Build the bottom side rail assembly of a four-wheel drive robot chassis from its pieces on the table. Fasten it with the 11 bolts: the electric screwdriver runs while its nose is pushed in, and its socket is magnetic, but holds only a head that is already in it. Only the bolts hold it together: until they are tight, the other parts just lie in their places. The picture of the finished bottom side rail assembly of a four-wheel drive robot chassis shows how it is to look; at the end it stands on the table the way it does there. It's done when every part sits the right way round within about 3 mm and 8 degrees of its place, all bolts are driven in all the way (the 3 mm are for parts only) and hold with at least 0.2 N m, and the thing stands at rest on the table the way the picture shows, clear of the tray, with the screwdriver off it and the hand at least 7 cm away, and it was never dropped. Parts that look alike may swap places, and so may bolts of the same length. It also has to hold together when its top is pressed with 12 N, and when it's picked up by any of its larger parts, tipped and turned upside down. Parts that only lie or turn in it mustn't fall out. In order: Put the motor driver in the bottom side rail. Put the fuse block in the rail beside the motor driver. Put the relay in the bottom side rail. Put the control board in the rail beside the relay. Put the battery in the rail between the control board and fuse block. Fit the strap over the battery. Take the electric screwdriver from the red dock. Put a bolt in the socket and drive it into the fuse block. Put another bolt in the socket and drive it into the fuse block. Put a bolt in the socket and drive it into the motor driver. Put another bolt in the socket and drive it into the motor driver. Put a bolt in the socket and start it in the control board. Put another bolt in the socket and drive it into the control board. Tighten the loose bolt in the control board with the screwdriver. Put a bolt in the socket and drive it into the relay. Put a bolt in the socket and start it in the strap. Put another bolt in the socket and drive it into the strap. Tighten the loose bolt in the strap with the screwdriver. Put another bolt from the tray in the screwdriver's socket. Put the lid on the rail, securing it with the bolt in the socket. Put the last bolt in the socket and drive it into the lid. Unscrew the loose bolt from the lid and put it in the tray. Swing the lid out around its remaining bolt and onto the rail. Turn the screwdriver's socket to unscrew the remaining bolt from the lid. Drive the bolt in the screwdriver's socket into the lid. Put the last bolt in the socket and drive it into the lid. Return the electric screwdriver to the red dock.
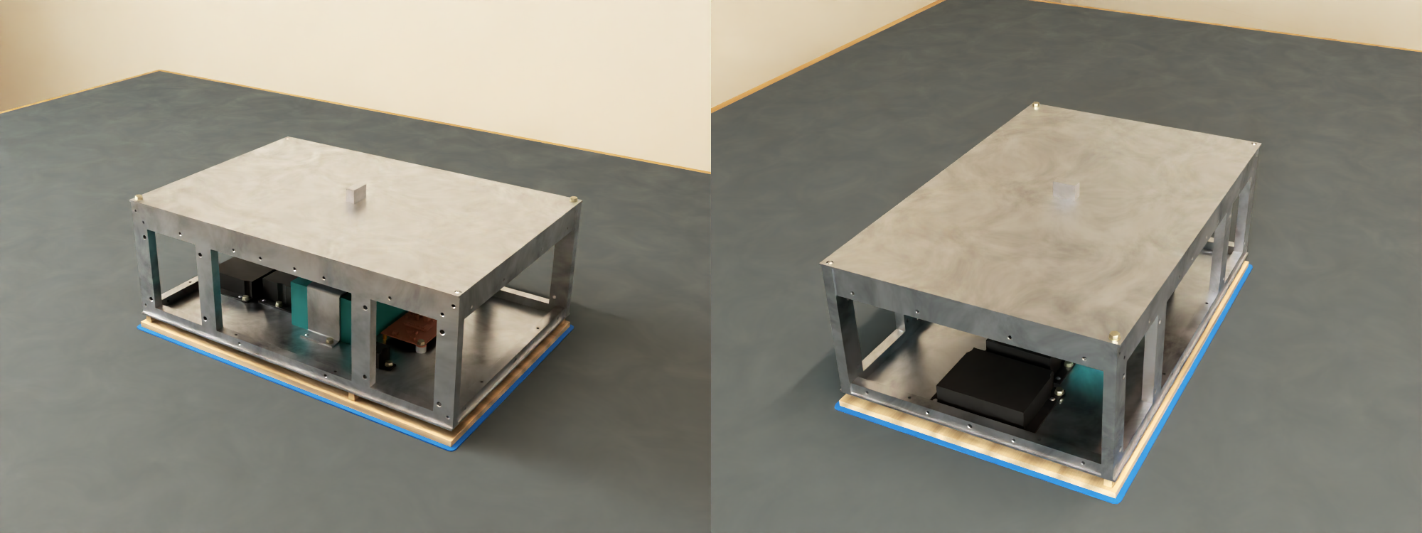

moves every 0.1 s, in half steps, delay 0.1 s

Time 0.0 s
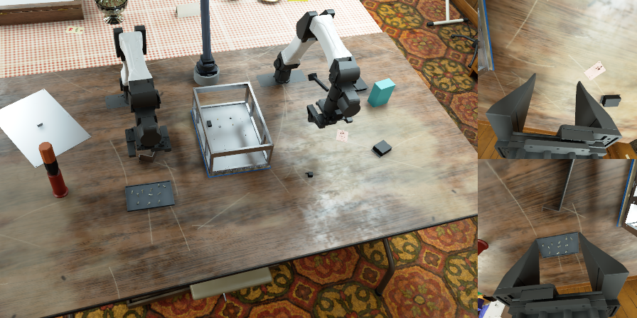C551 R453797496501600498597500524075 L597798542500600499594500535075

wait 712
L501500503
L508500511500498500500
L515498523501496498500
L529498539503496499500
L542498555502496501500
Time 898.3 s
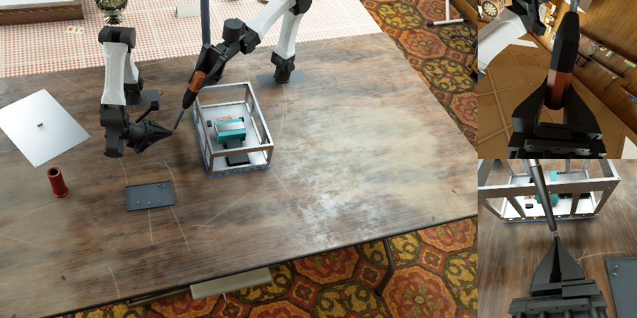C551 R470803516578559522534490406002 L490759527450491414584520449034

R503492504
R504492502
R503492499
R503492499
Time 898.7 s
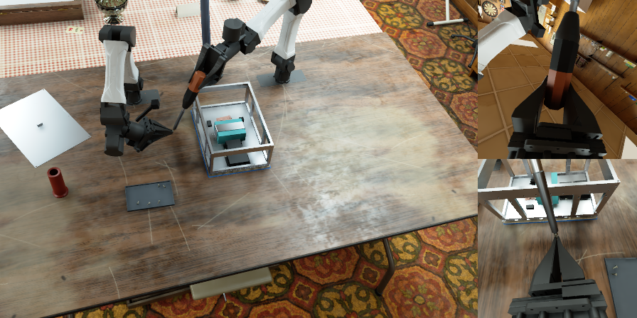C551 R470802517578559522534490406002 L490759527450491414584520449034

R503492499
R503492499
L500454500
hold
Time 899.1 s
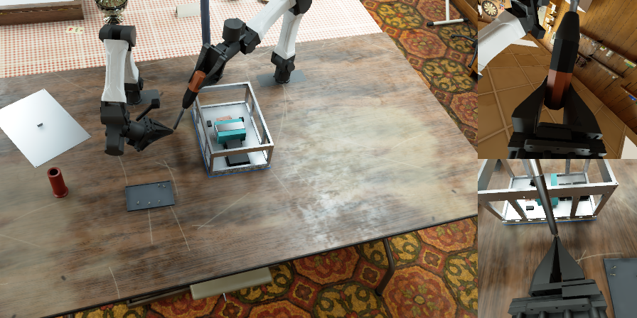C551 R470801517578559522534490406002 L490759527450491414584520449034

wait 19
R501498503
R500502504
hold
R501498503
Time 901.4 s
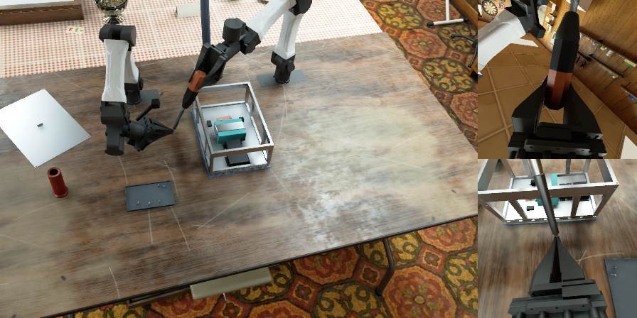C551 R470802517577559522534490406002 L490758527450490414584520449034

R502494501
R504494502
hold
hold
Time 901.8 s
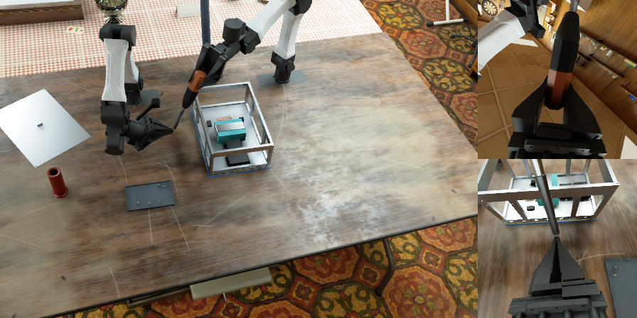C551 R470801517577559522534490406002 L490758527450490414584520449034

R502496501
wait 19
R500498500
R498498499
R498500499
R498500499
hold
R502496501
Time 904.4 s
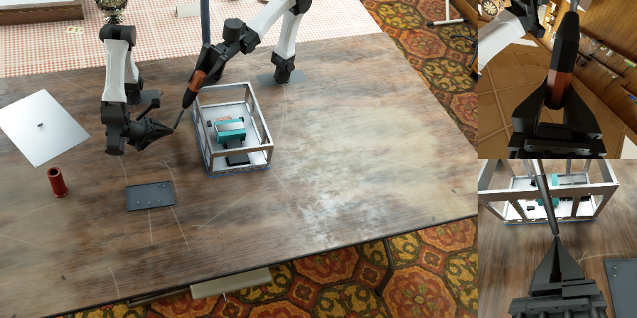C551 R470801517577559522534490407002 L490758527450490414584520449034

R504496502
R502494501
hold
R502496501
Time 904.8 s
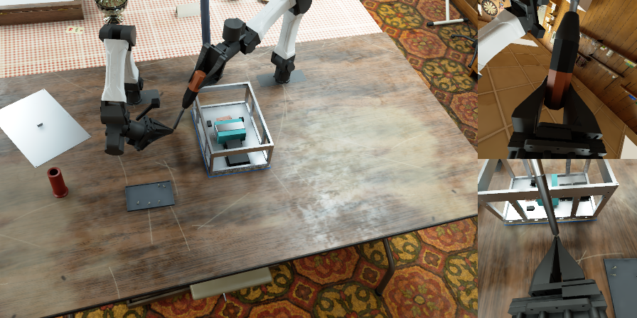C551 R470801517578559522534490407002 L490758527450490414584520449034

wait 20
L500460500
R504494502502500496500 L499464502489500512500
R505488503504502493500 L498472504493500510500
R509478505507502490500 L496486503497500505500
R513466505509504487500 L496500503501502503500
R518456505512506481500 L494514504505504498500
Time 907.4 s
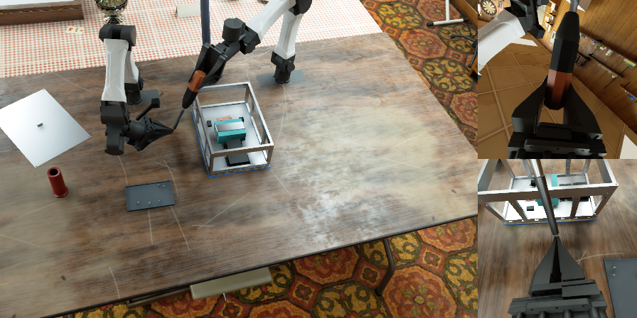C551 R470801517578559522534490407002 L490758527450490414584520449034

R521448506514508476500 L490520506508506497500
R522440509516508472500 L485520508509510500500
R522438509518508473500 L481518511508512502500
R521444508517508475508 L479514514507512504500
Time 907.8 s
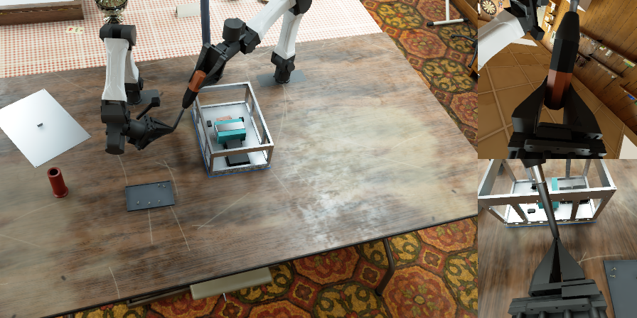C551 R471799517579558522534491406002 L490758527450490414584521449034

R517456506513506479508 L482502513504510506500
R511474505508504488508 L487484509497508510500
R504488504504502496500 L493472505494504513500
R500500504503500499500 L496466503491502513500
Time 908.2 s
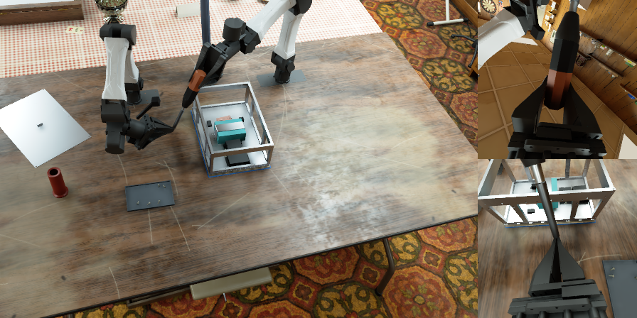C551 R471799517578558522533490406002 L490757527450489414584520449034

R496508503499498502500 L500460500489500512500
R496510500498498504500 L499454502487500513500
R496510500 L499452502486500515500
R497510501
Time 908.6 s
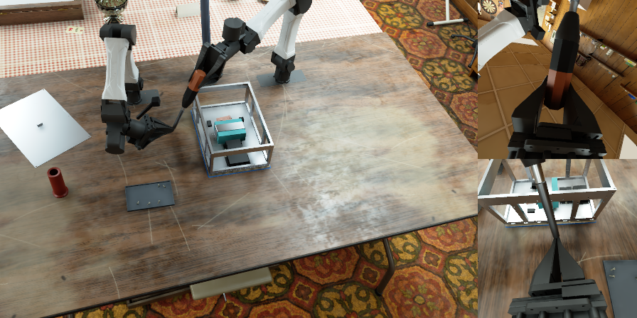C551 R471800517578558522534490406002 L490758527450489414584520449034

R497508501 L499448502
hold
hold
hold
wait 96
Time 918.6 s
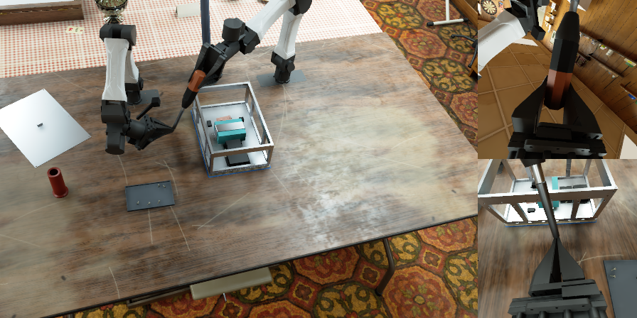C551 R471800517578558522534490407002 L489758527450490414584520449034

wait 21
R498506499498498504514
R498504499499500502509
R498502499500500500500
R499500502
R497500501 L503446504
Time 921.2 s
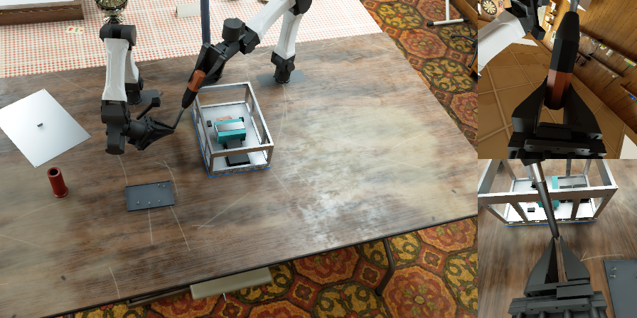C551 R471800517578559522534490407011 L489758527450490414584520449034

R494500499 L509442509
R489500495497498501500 L517436520487500516500
R487504491495494502500 L526432533489498512500
R486506488491490504500 L539428547491498509500
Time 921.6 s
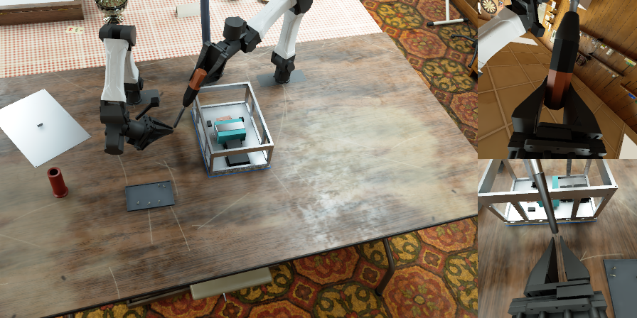C551 R470800517578559522535490407011 L491757528450489414584520449034

R488510489486484506500 L555428559492498503500
R490514488481476506500 L570434566495500497500
R494518486478472509500 L575448569498502490500
R496520485475470510500 L571466567500504487500
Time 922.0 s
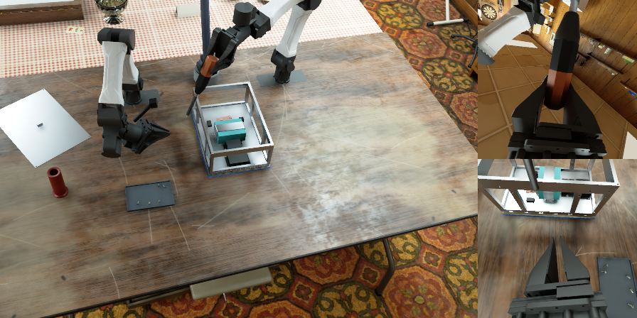C551 R467802514574563524543483412011 L500751539450494413585516450034

R499520484475468510500 L563488561504506484500
R499522484476468508500 L550508552505508485500
R499520484478468509500 L534524539505510485500
R496518485478466509500 L519536530506510487500
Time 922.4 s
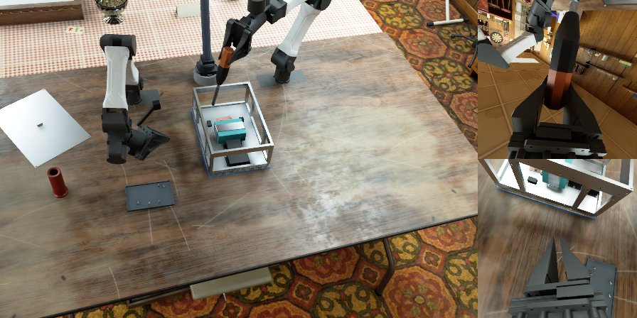C551 R467805511565571526559474424011 L512752551448508415585507448034

R495516484478466509500 L506538519505510491500
R495518484478466509500 L496534512502508496500
R495518484479466507500 L489522504497506501500
R496516482479466507500 L487508495495504506500
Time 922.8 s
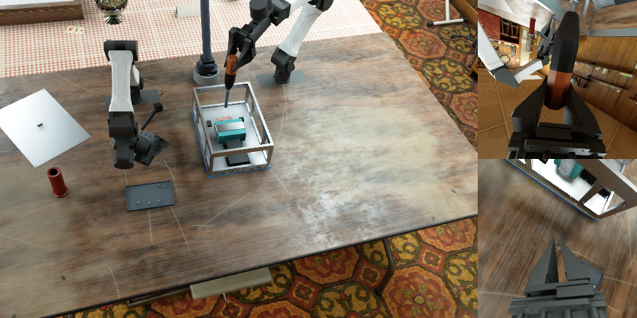C551 R467809508553580528577468445011 L518767558445526421582500443034

R496514482480464508500 L488492492491502509500
R496514480480464508500 L488482492
R496514480480464508500
R496512480481464506500 L489468490
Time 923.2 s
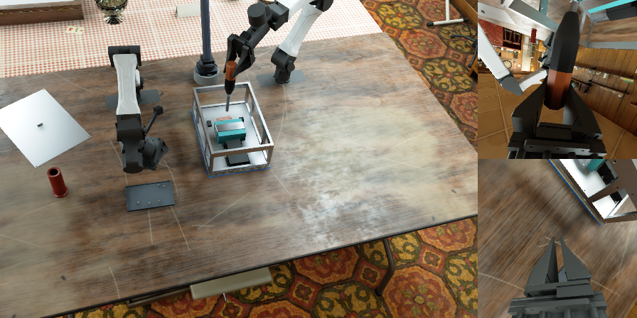C551 R466811505544586527588466466011 L518773558444530423581500442034

R497512479481464506500
R498514477483464507504 L489464490
R497514474482462509500
R497514471482462509500
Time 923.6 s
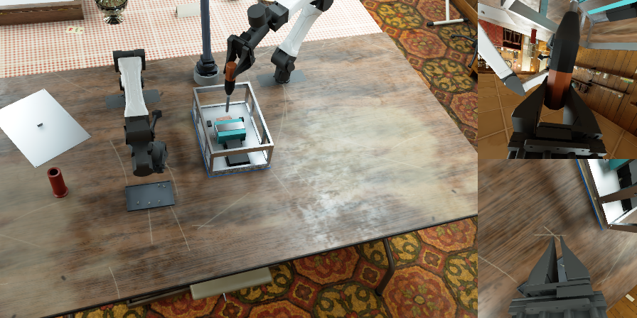C551 R466814500532592524595468495015 L517773558444530423581500442034

R497514470482462509497
R500514469482464509500
R501512467482464509500
R502512465484464510500
